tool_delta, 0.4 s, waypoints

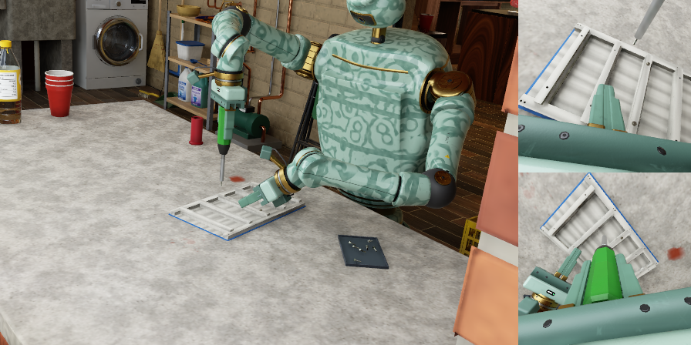R -44 449 1522, 1 100 0, -39 0 92, 31. L 18 602 1457, -70 62 36, 45 -1 89, 0. Base. Camera 1415, 3 34 94, 100 -9 0

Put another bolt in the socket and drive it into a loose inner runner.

R533508533500500506490 L495489516504496499500 B500500500
